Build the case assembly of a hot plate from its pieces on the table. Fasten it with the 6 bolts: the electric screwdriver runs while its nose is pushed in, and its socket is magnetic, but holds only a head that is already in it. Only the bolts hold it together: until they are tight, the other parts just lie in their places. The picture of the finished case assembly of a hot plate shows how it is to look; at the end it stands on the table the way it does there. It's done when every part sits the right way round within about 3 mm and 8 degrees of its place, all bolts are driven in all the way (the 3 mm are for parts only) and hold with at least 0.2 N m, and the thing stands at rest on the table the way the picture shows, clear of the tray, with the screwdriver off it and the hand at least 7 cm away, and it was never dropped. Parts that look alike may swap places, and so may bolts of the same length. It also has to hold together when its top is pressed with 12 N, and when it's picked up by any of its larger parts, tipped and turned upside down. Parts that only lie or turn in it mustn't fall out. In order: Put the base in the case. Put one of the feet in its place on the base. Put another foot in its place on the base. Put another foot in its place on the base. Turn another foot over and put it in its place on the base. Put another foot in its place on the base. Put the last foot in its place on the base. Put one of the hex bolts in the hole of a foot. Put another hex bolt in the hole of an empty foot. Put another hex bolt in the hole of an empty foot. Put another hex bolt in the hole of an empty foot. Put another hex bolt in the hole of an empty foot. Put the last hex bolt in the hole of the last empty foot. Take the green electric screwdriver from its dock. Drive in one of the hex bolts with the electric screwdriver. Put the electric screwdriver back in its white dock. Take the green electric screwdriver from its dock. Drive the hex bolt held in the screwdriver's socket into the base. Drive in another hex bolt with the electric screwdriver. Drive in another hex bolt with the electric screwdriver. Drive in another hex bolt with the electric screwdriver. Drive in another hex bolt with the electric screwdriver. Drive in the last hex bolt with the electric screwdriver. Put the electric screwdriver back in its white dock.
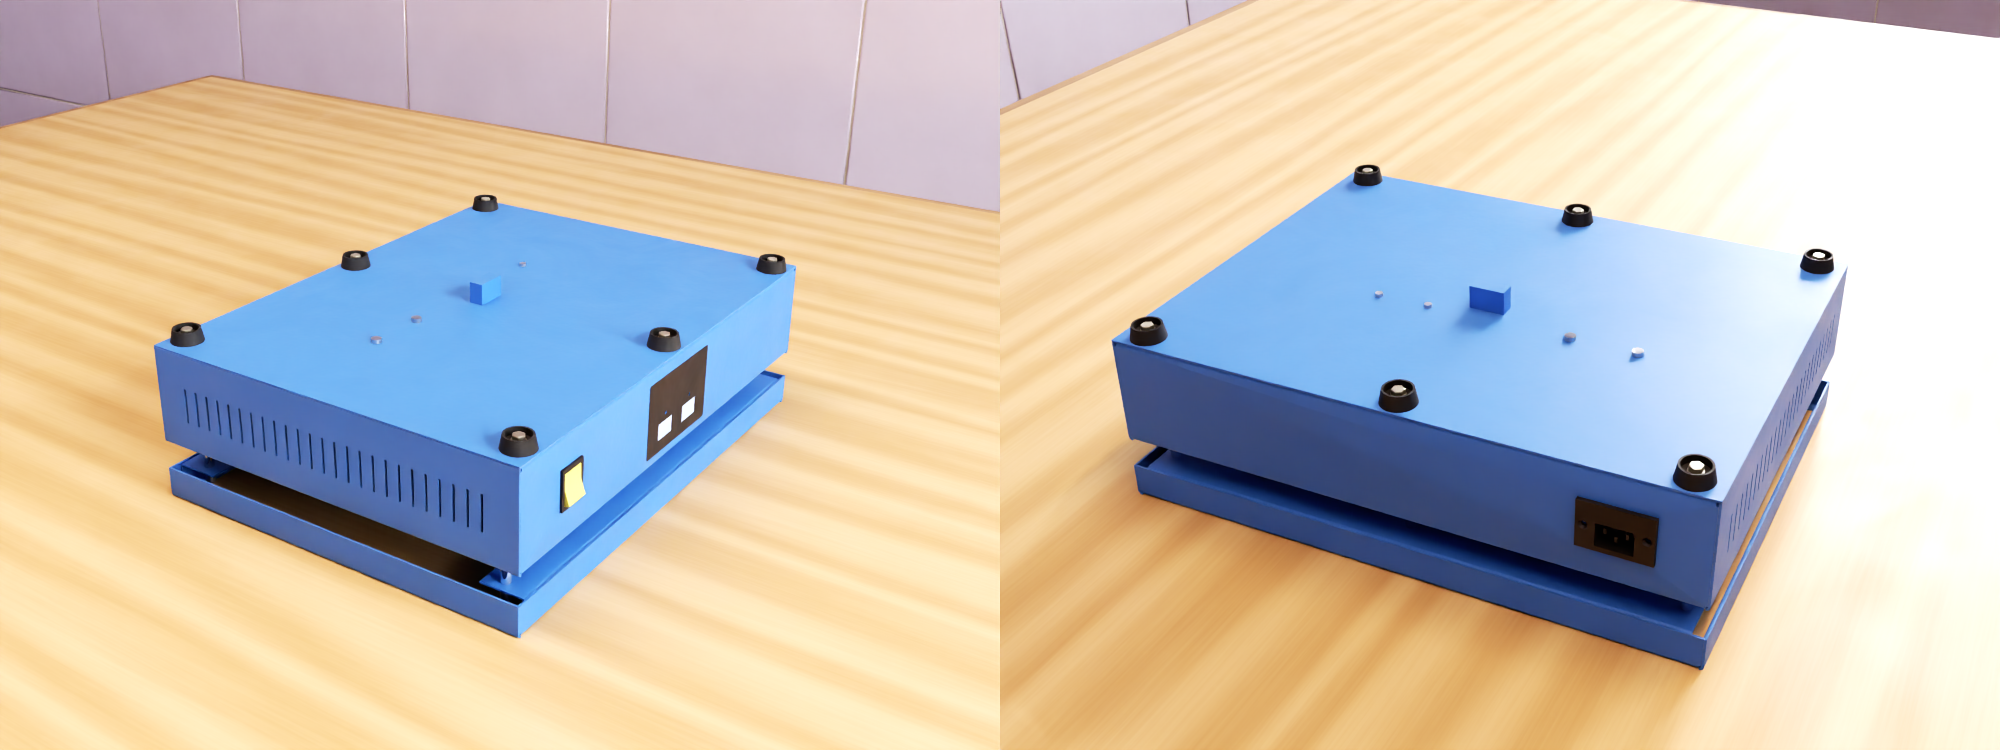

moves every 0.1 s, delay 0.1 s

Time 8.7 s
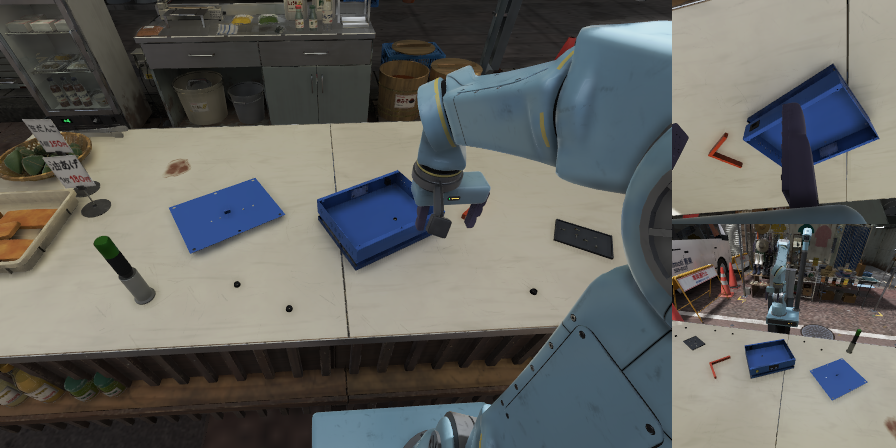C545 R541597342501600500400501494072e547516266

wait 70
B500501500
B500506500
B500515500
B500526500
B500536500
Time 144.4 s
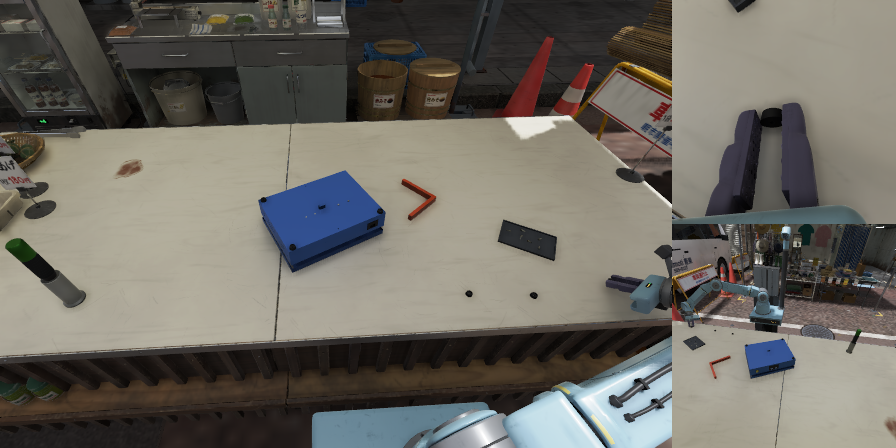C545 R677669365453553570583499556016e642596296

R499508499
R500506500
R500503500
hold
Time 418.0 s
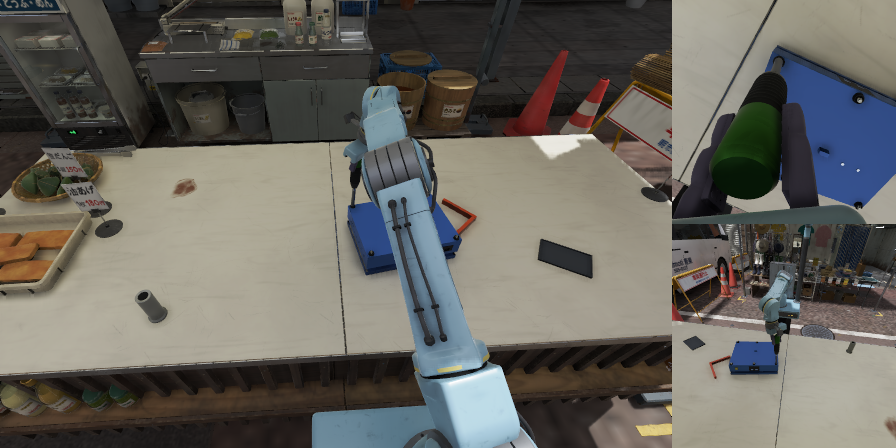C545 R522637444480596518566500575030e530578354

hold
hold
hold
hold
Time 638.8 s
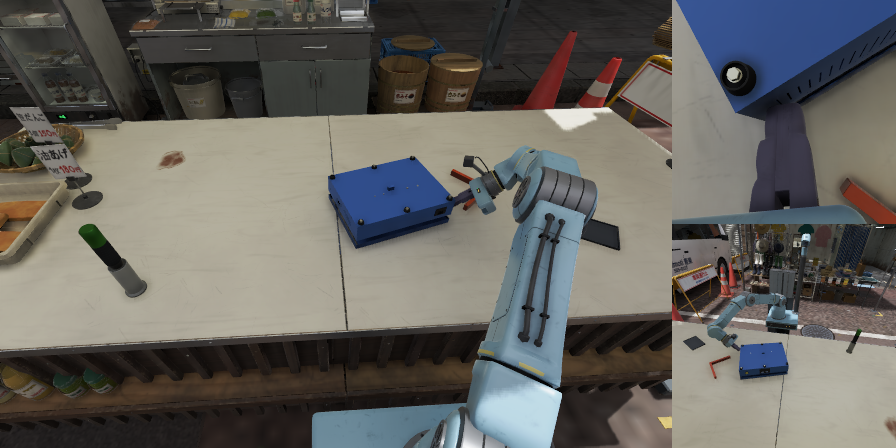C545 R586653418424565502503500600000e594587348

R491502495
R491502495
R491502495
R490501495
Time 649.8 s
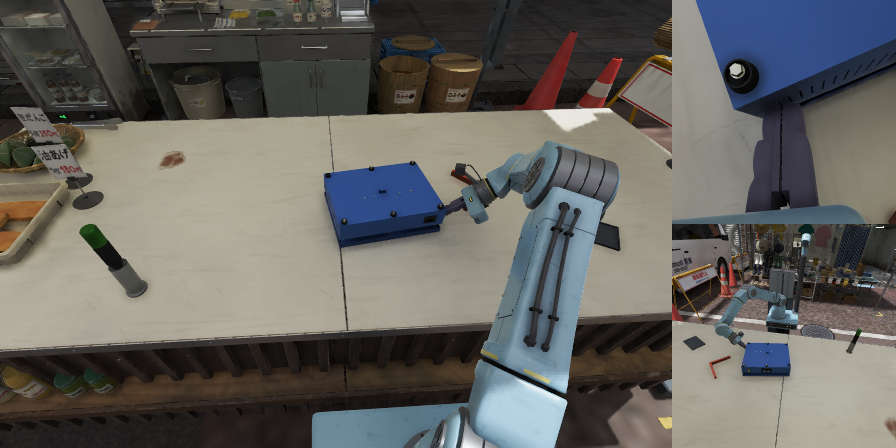C545 R579652410424565502503500600016e593576344

R507474501500501499525
R496468499
R481467495500501498500
R466472490500502497500
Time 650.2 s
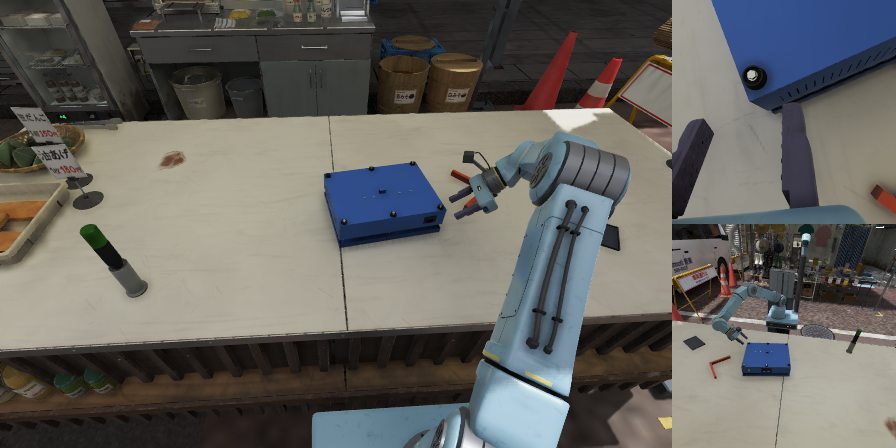C545 R580640410425566503504500600052e590567340

R457475488500503497500
R455478489500503497500
R454478490499503497500
R454477489499503496500
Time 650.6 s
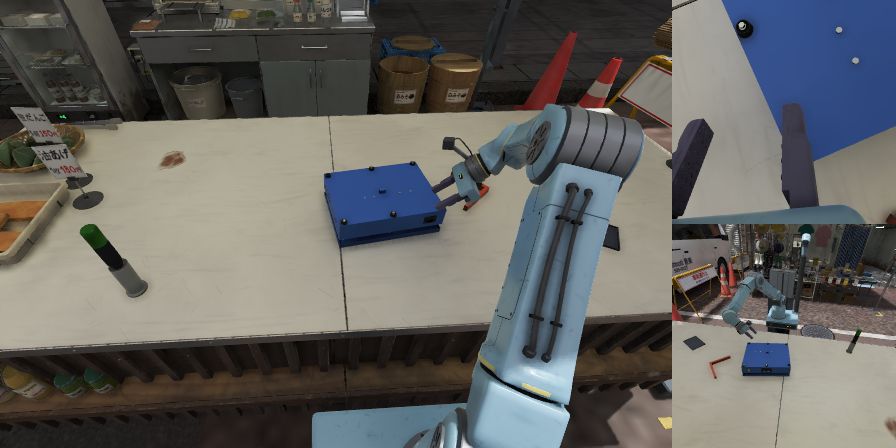C545 R561630405428569506508499600052e576551334

R455476488500503496500
R454477488500502497500
R454478488499502497500
R455478487499503496500
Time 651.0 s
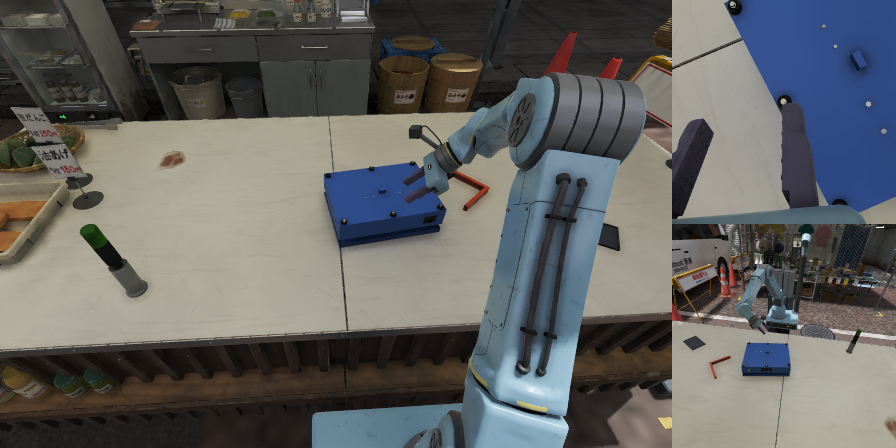C545 R541620400432573509512499599052e563539325

R456476486499503496500
R455477487499503497500
R454478488500503497500
R454478488500502497500
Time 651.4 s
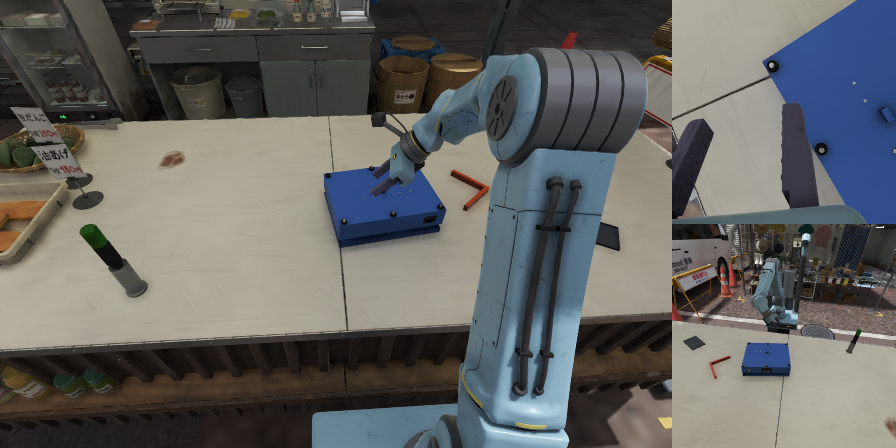C545 R521610394437577511517500599052e551531315

R455482488499503497500
R454487488499503496500
R453492487499503496500
R451496486499503496500
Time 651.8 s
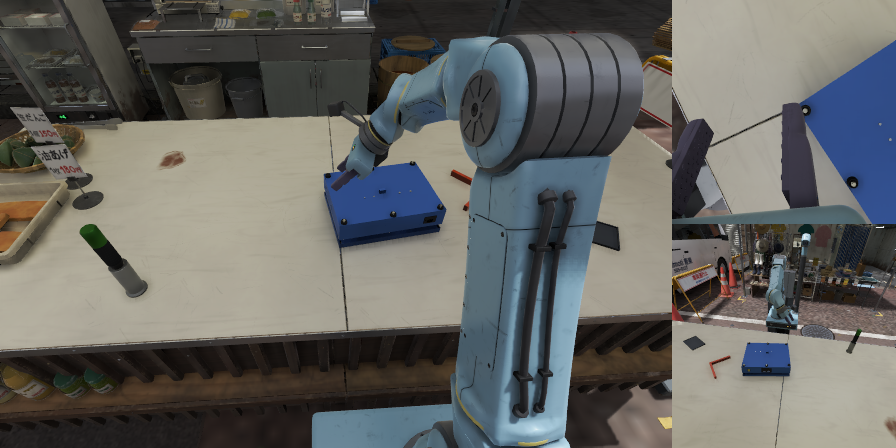C545 R501603389442580513521499598052e541528308

R451499486499503496500
R450500486499503497500
R449501487499503497500
R451501488499503496500
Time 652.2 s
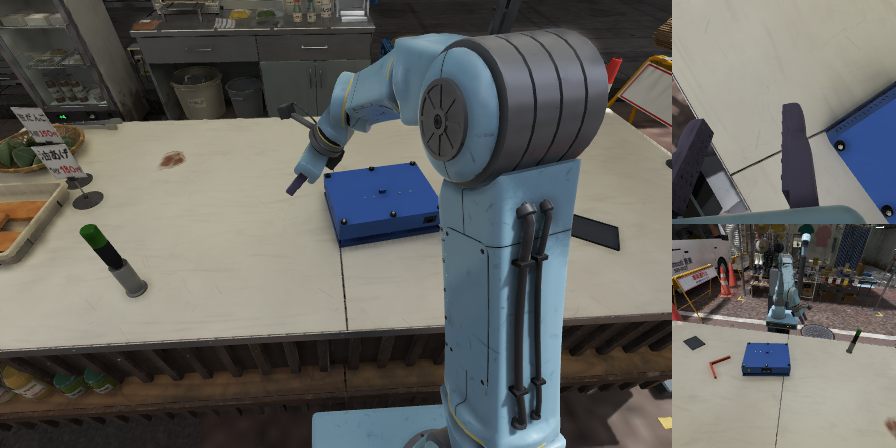C545 R480602383447584514526500597052e532528305

R451501487499503496500
R450501486499503496500
R449501487499504496500
R450500487499504497500
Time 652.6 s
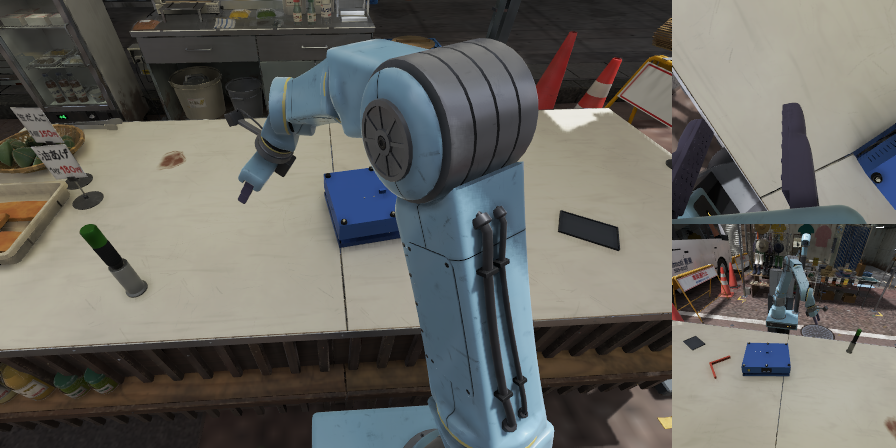C545 R458603378453587516531499595052e519530304

R450500487499503497500
R449500487499503496500
R448501486499503496500
R449501486499503497500
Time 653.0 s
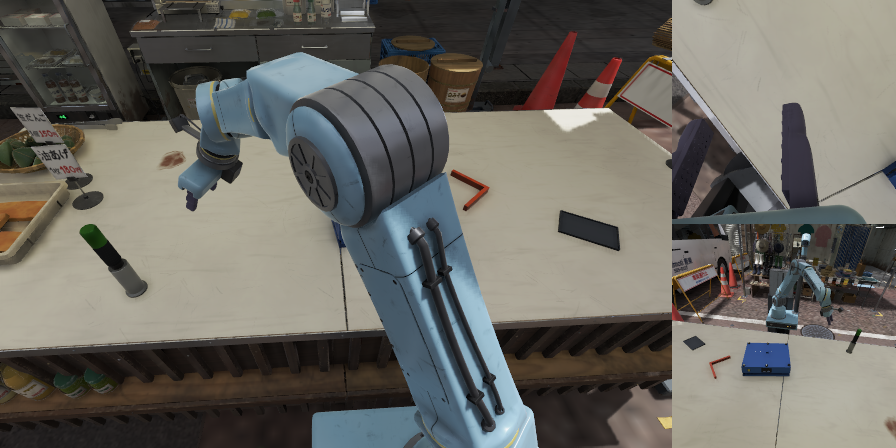C545 R436603372459590517536499593052e504536302

R451501487499503497500
R450500487499503497500
R449500486499503496500
R451500487499503496500
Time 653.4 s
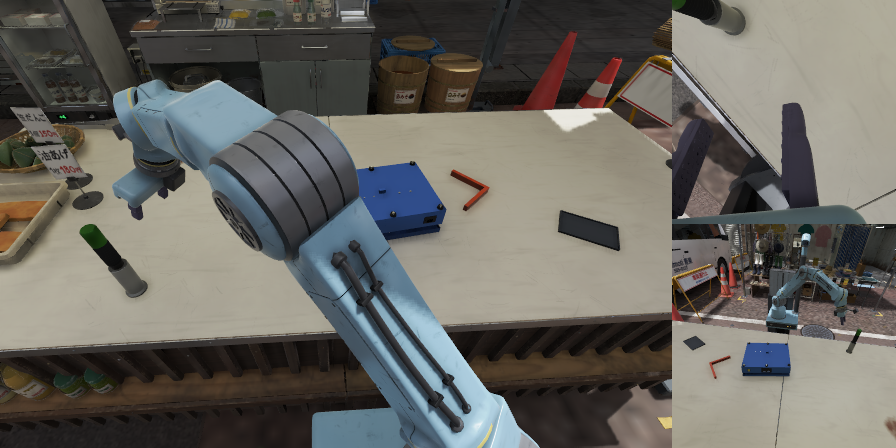C545 R414603367464592517540499592052e488546302

R453502488499503497500
R458506491499503498500
R467511493499502498500
R478517496499501499500
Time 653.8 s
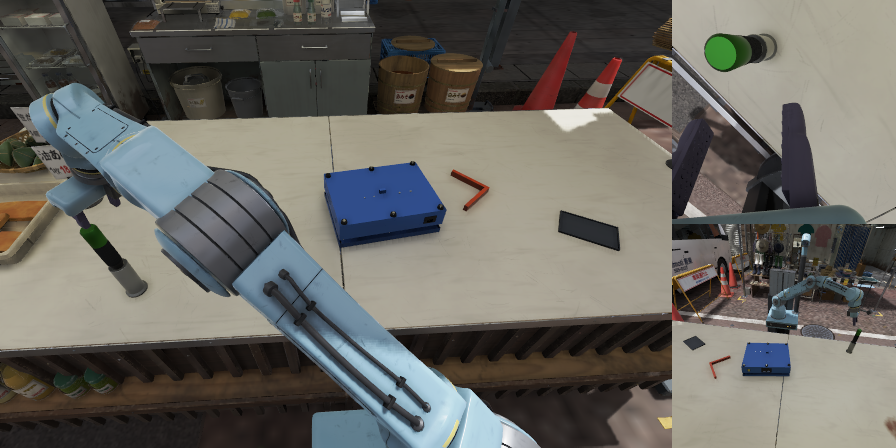C545 R395604362470594517545498589052e474564304

R489518498
R496513500
R499508501
R500503501
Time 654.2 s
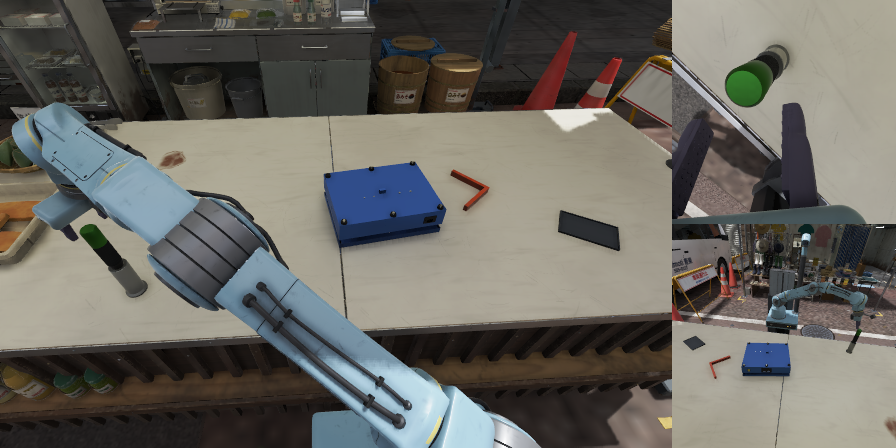C545 R390611361470594516545499589052e471567305

hold
hold
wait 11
R500500500500500500496
R499503500
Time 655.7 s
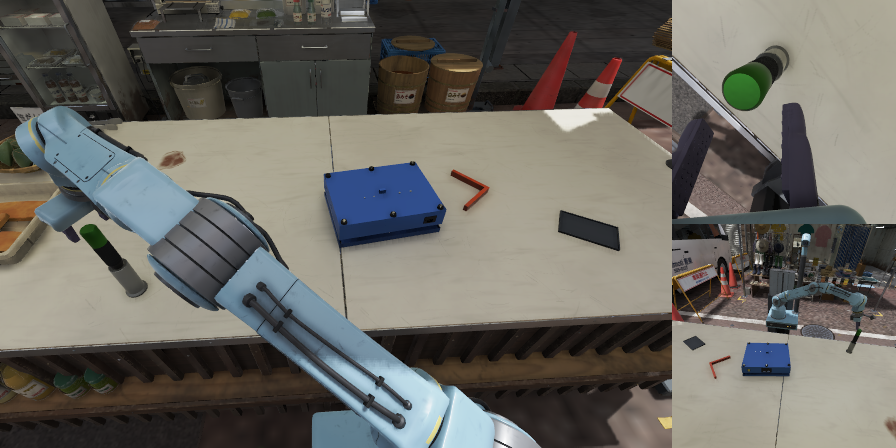C545 R390611361470594516545499589052e472567305

R497506500
R495512500
R494518500
R493521500
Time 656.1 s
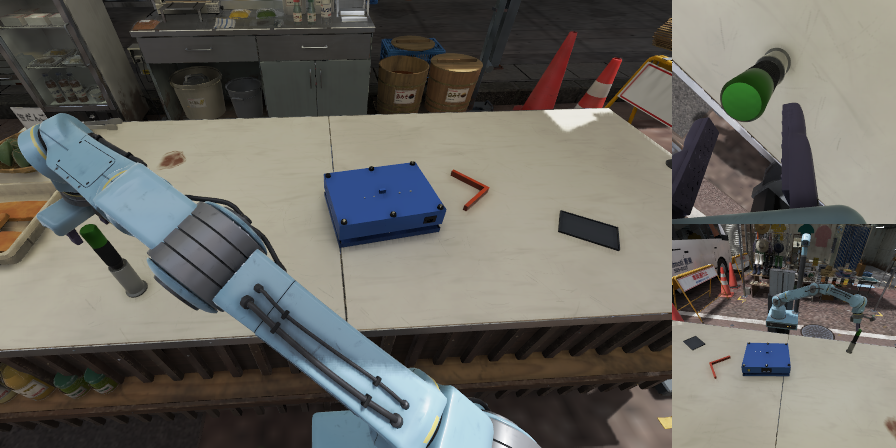C545 R388616361470594516545499589048e470570305

R493521499
R493519500
R494516501
R495514502
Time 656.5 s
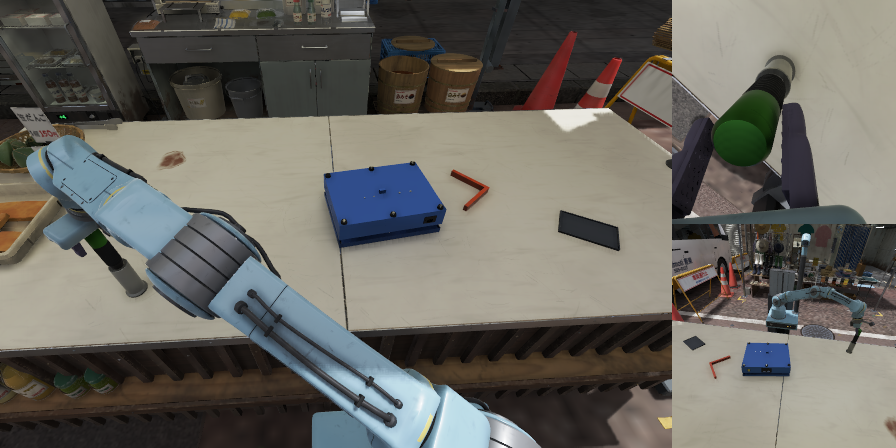C545 R385624361470594516545499589048e468575306

R497511502
R498509501
R498506501
R499502500
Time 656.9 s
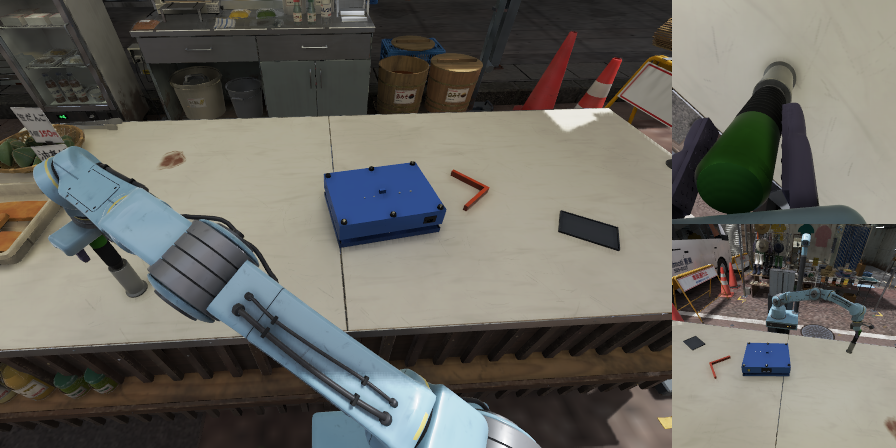C545 R384628362470594516545499589048e467578306

hold
hold
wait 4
R500500500500500500460
R499500499500500500460
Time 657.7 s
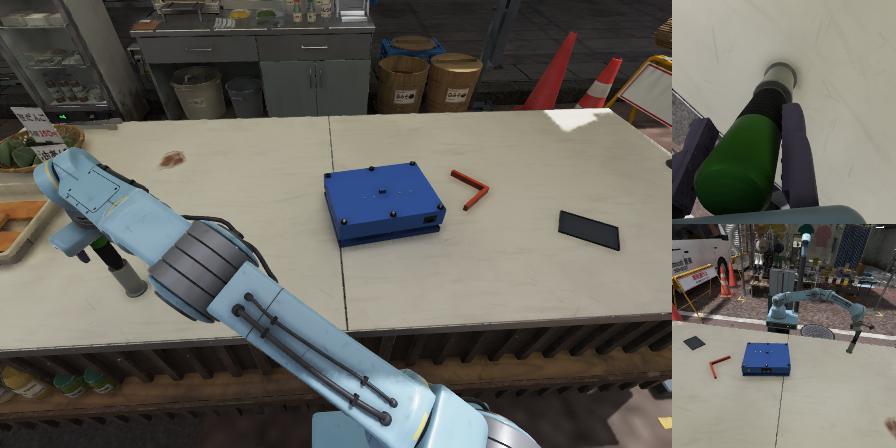C545 R384628362470594516545499589048e467578306

R499500498500500500460
R500500498500500500469
R500500500
hold
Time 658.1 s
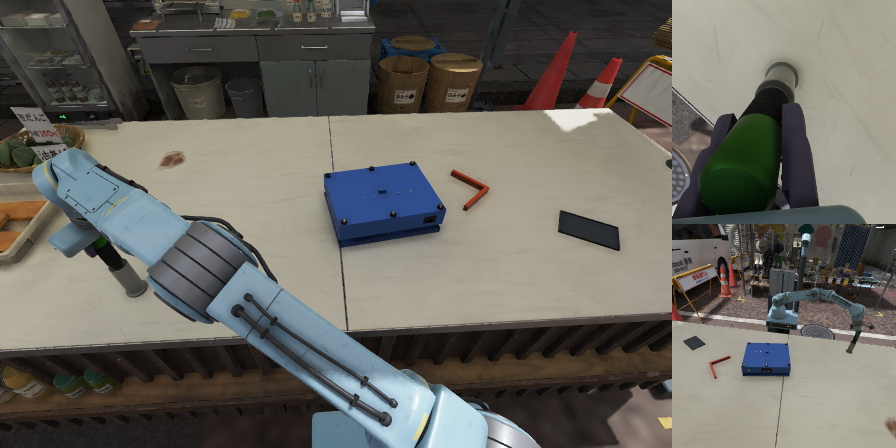C545 R384628361470594516545499589031e466577306

hold
hold
hold
hold
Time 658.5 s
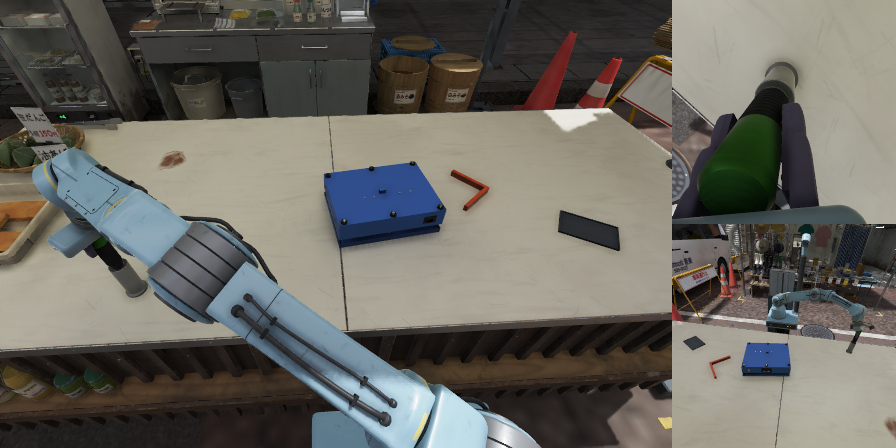C545 R384628361470594516545499589031e466578306

hold
hold
hold
hold
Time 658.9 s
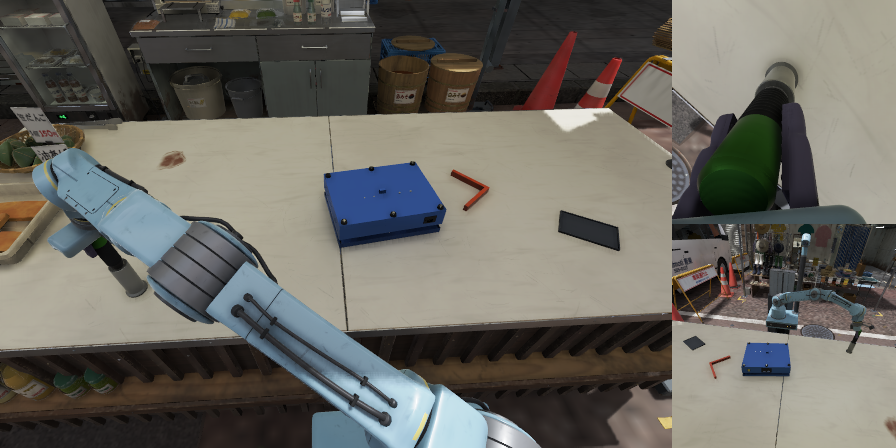C545 R384628361470594516545499589031e466578306

R500497500
R500492500e502493502
R500485500e502485502
R501478500e501478501
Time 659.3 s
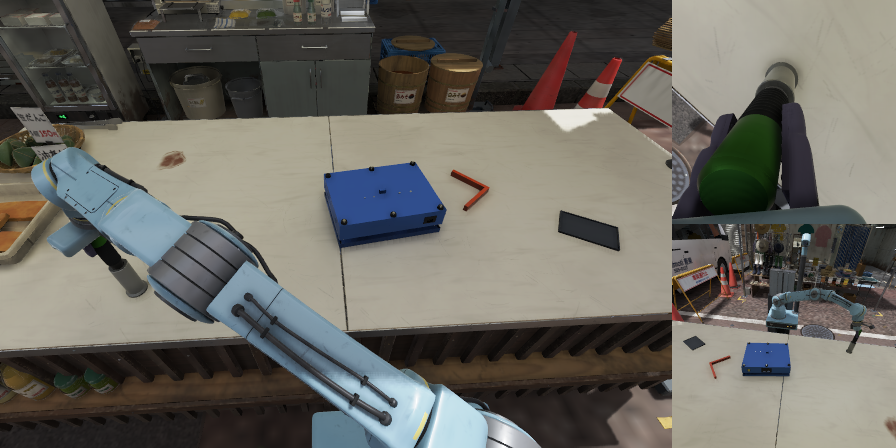C545 R384628361470594517545498589031e467576307

R500474499e500474500
R500469500e500470500
R500467500e500466500
R500467500e499463500
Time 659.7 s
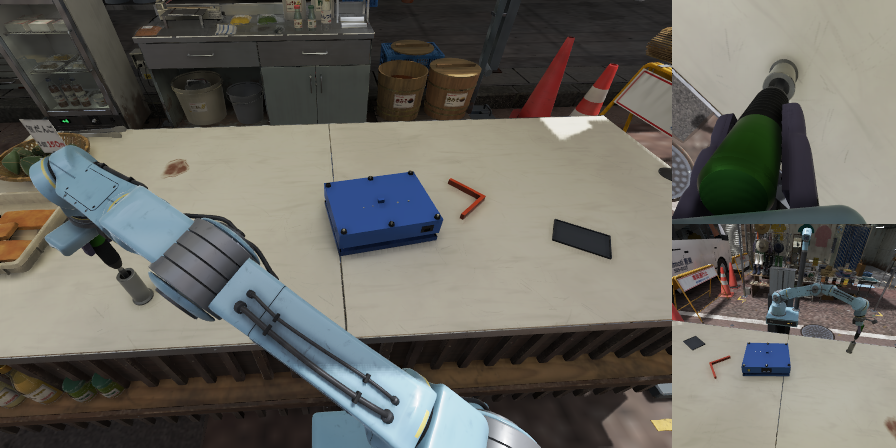C545 R384626361470594517545498589031e467575307

R500466500e498461500
R499469500e496462500
R499472501e495463501
R498477500e495466501
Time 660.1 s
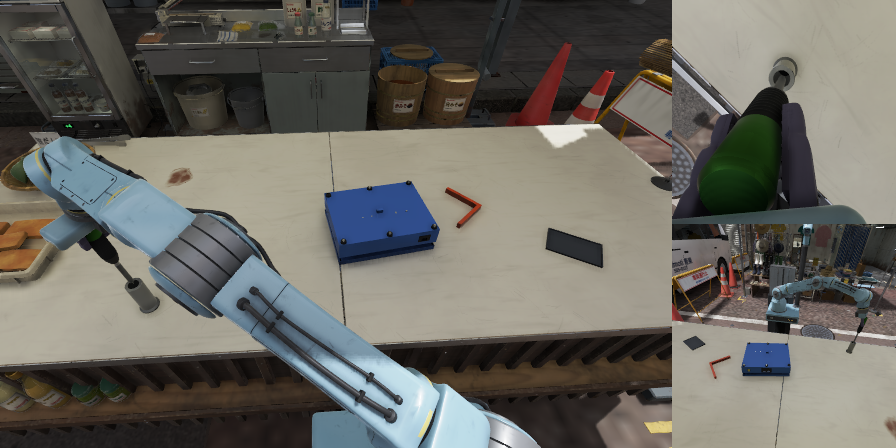C545 R384622361469594517545498589031e468573306

R499483501e495472501
R499491501e495479501
Re496488501
hold
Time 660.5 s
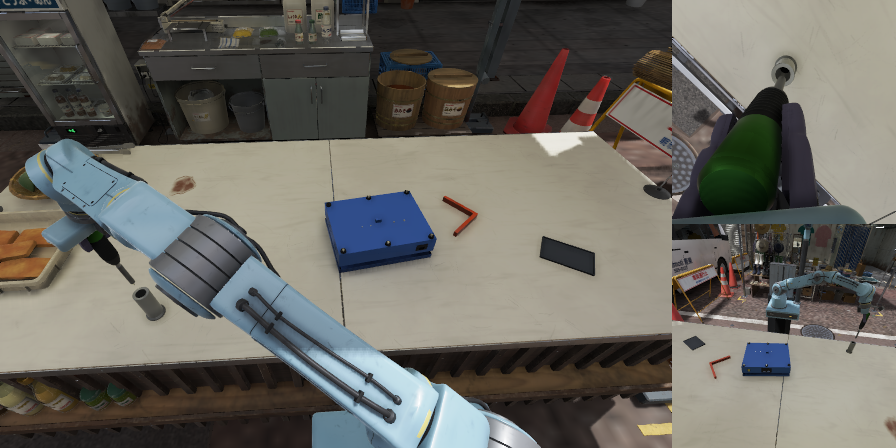C545 R384626361470594517545499589031e467576307

R500499500
hold
hold
hold
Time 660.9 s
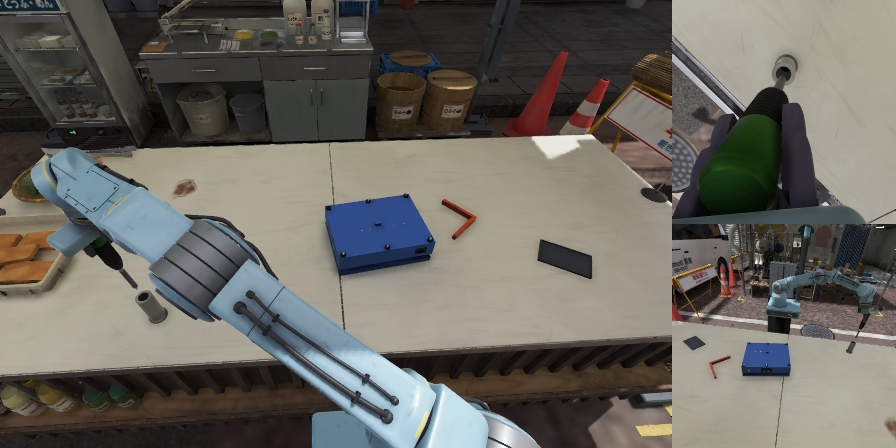C545 R384628361470594516545499589031e467577307

hold
hold
R501499500
R506499501
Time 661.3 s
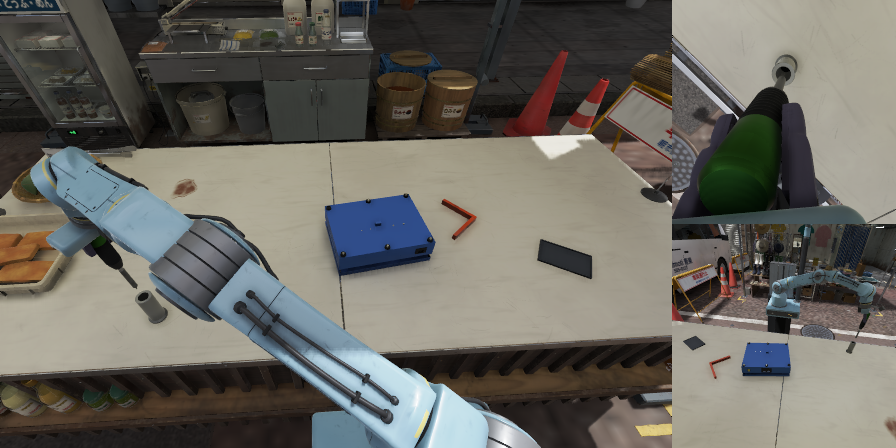C545 R384628361470594516545499589031e467577307

R514499503
R528499507
R540500510
R546500512
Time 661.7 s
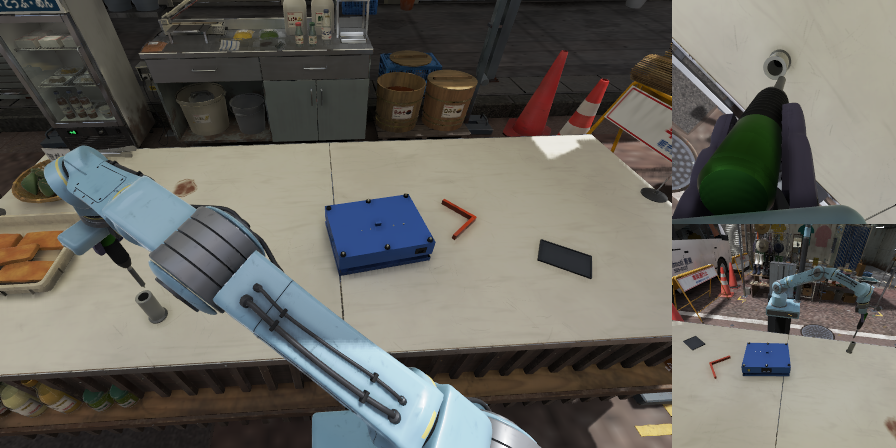C545 R393628364470594517545498589031e474565306

R547500513
R548501513
R549500512
R550500512
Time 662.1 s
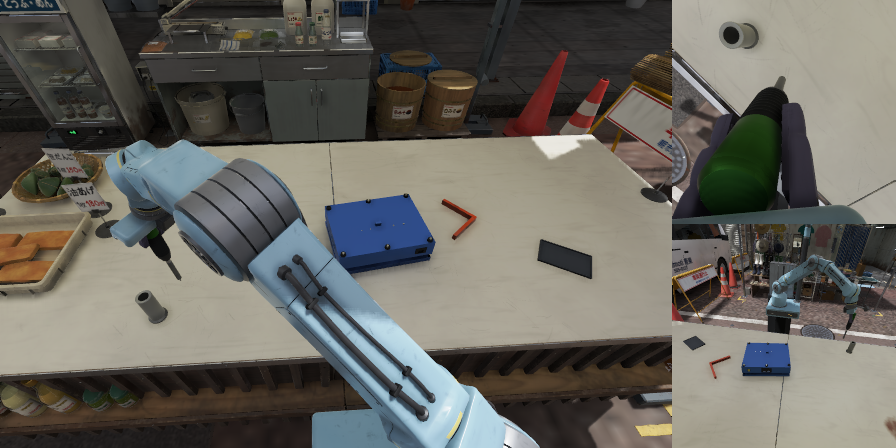C545 R413629369470594516545499590031e486552307

R551501512
R550501512
R550500513
R551500514
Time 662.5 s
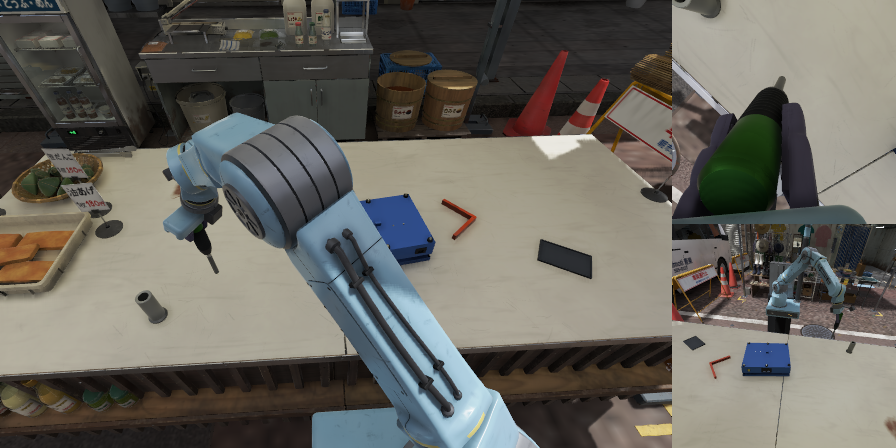C545 R435629374470594516544499590031e499544310

R550499513
R549500513e530488510
R550500514
R550501514
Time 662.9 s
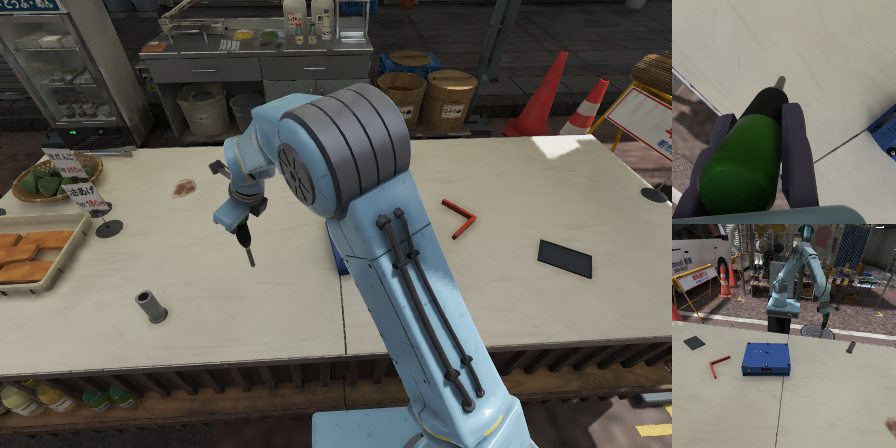C545 R457630380470594516544499590031e511539314

R550501512
R550501512
R550501512
R549502511
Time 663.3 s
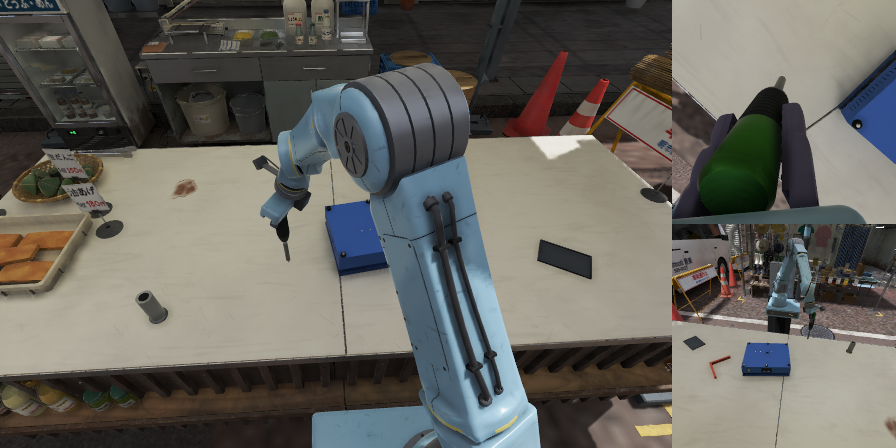C545 R479631385470594516544499590031e523536316

R550502511
R550501512
R549501512
R542504510
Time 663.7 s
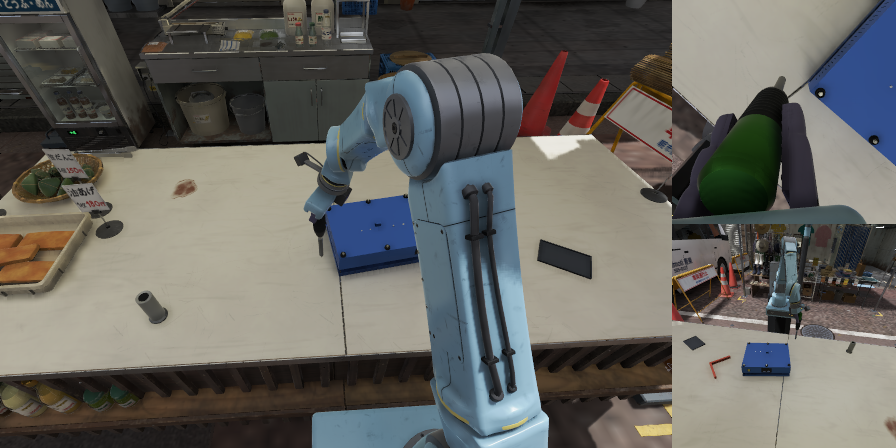C545 R500632390470594516544499590031e534535319

R533507508e519503509
R520507505
R510506503
hold
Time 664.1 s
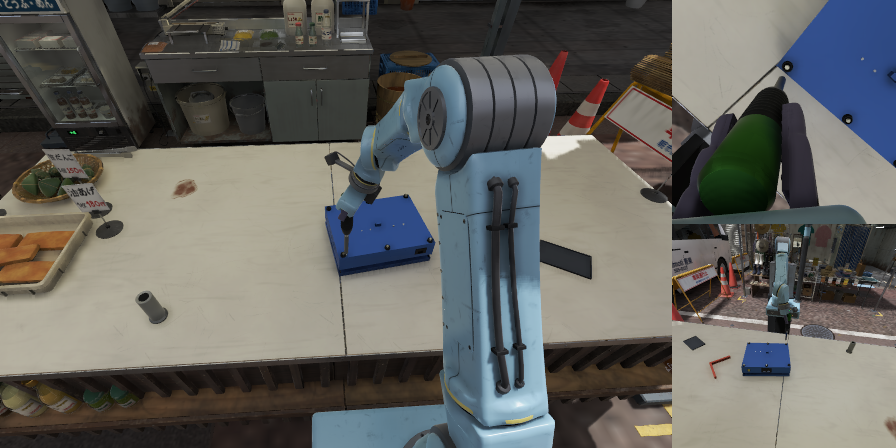C545 R513635393470594515544499590031e540537322

hold
hold
hold
hold
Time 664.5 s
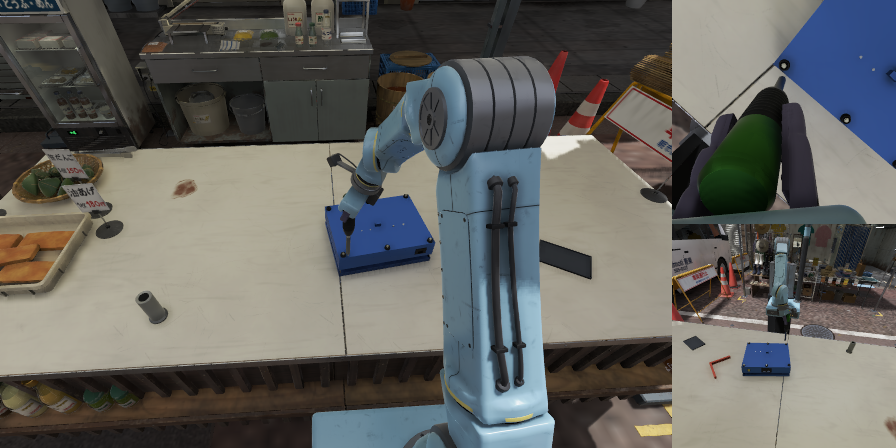C545 R513636393470594515544499590031e540537323

hold
hold
hold
hold
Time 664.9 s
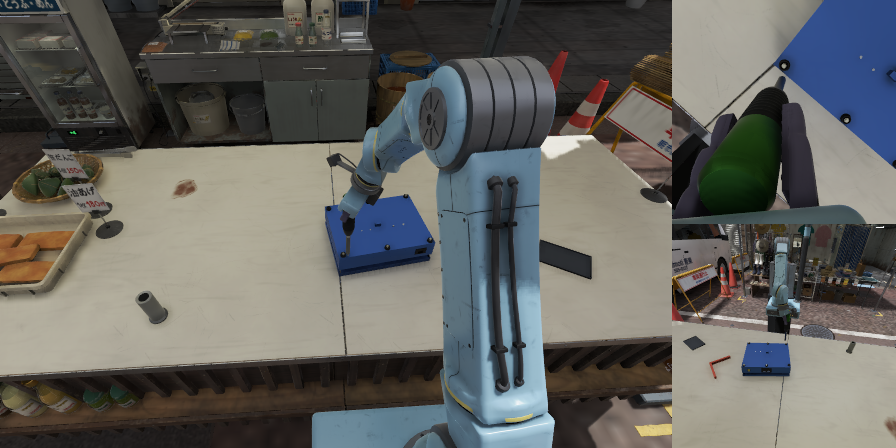C545 R513636393470594515544499590031e540537323

hold
hold
hold
hold
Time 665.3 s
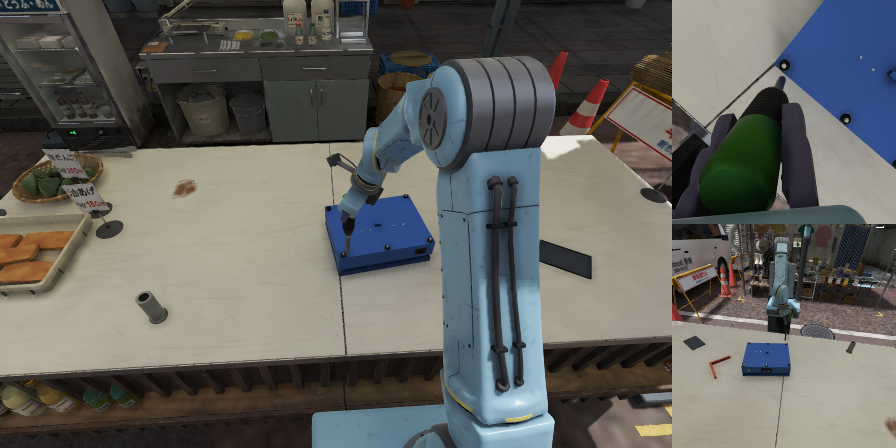C545 R513636393470594515544499590031e540537323

hold
R499500501
R497500502
R495502505
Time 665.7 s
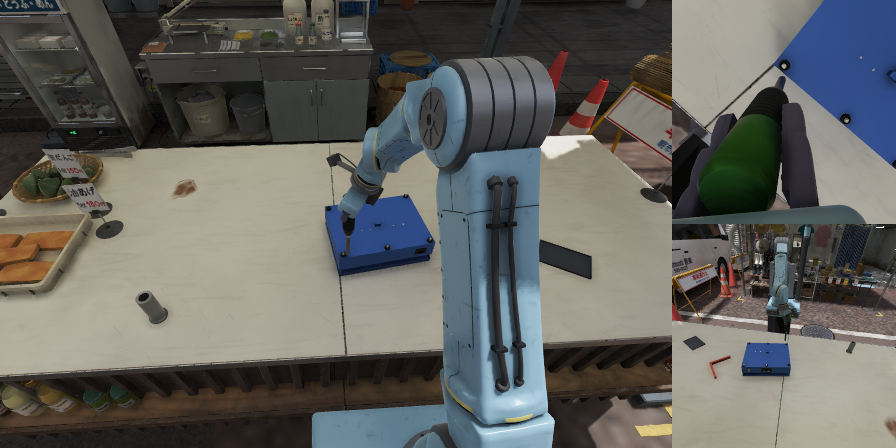C545 R513636394470594515544499590031e540537323

R493503506
R494504506
R497503505
R499503503
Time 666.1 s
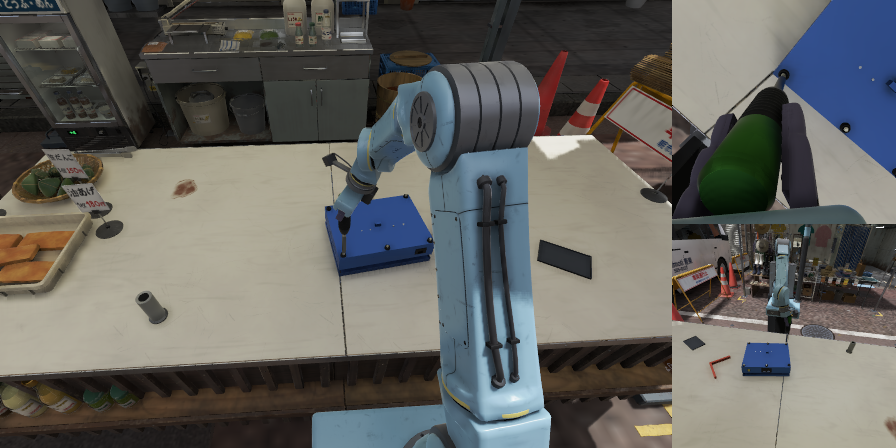C545 R510637396470594515544500590031e538539325

hold
hold
R500502499
hold
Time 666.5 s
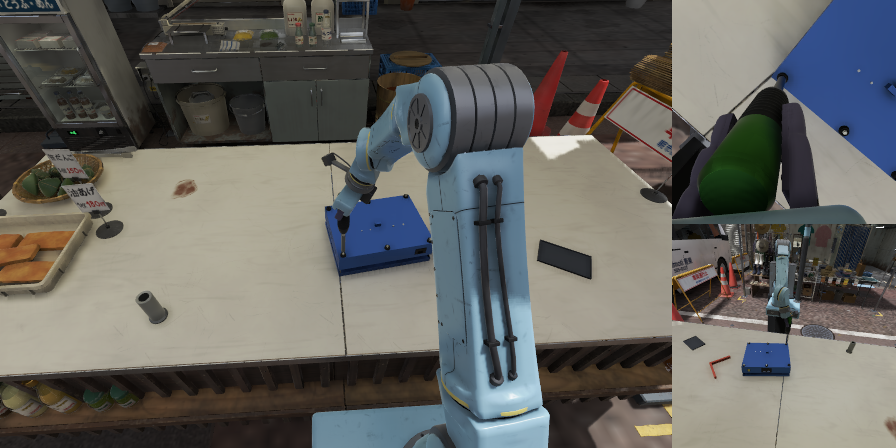C545 R510638397470594515544500590031e538539326

hold
R500502500
hold
hold
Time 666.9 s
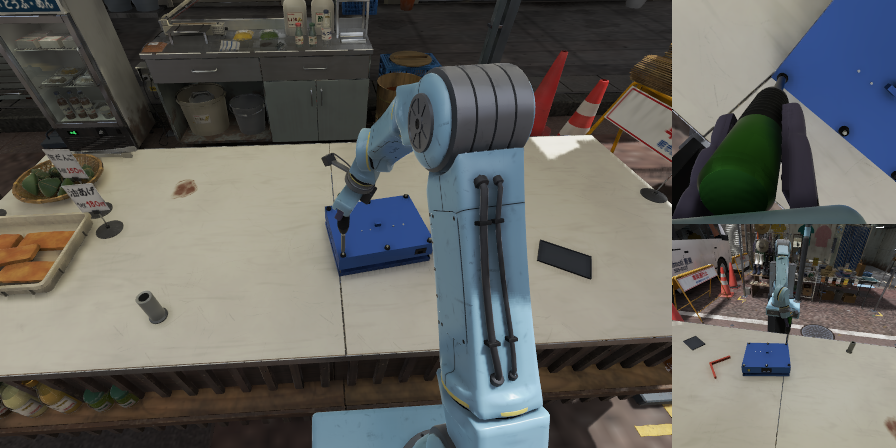C545 R510638397470594515544499590031e538539326

hold
hold
hold
hold
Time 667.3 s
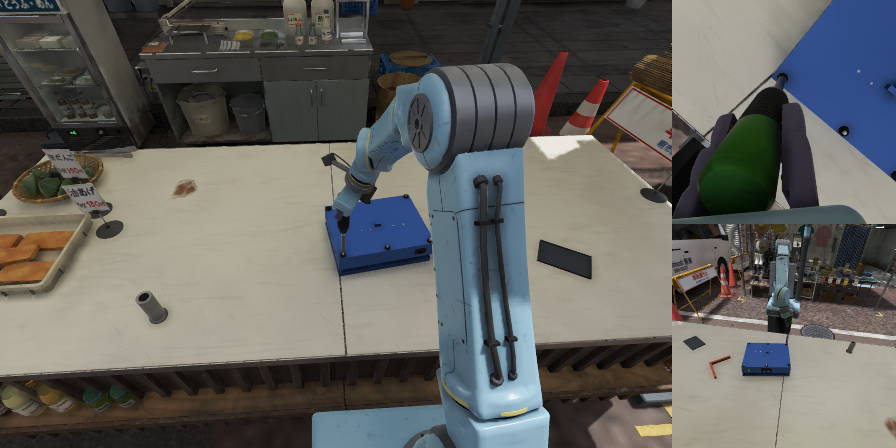C545 R510638397470594515544499590031e538539326

R501502498
hold
R501502498
R501502499
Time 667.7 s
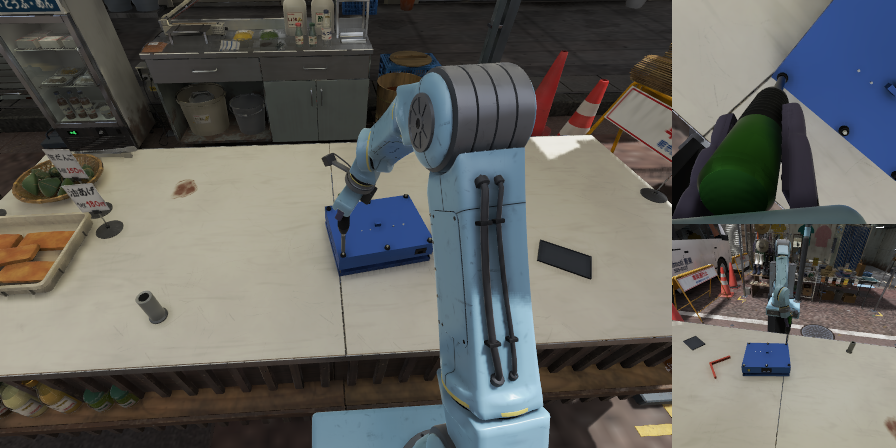C545 R510638397470594516544499590031e538539326

hold
hold
hold
hold
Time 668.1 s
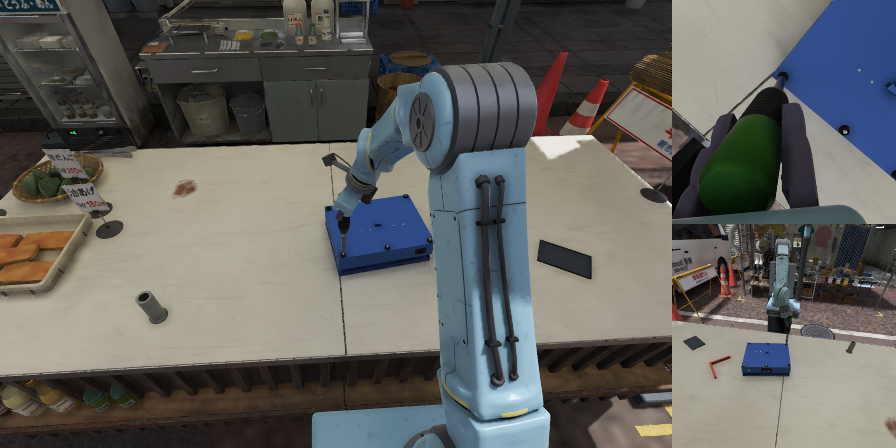C545 R510638396470594516544499590031e538539325

hold
hold
hold
hold
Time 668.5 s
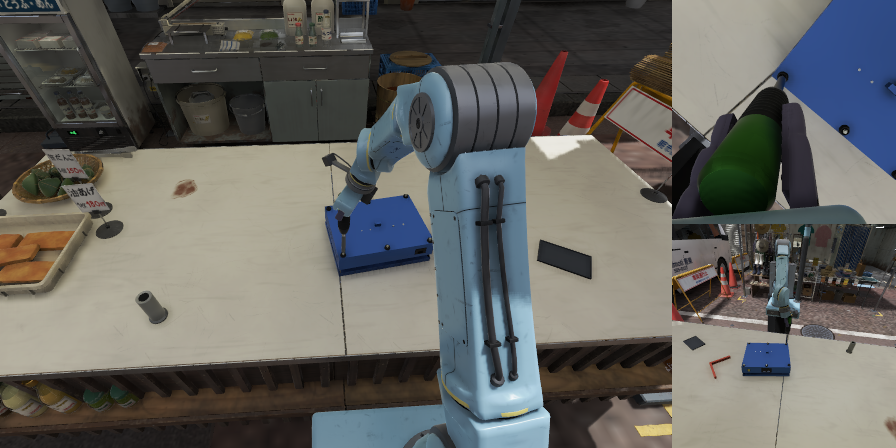C545 R510638397470594516544499590031e538539325

hold
R500504499
R500507499e501506501
R501509499
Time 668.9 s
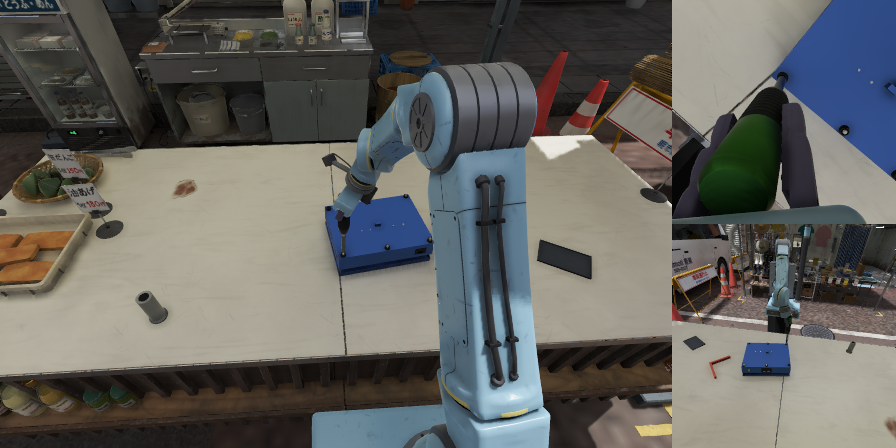C545 R510638396470594516544499590031e538540326

R501510499e500509501
R499500500500500500500e499499501
R498500501
hold
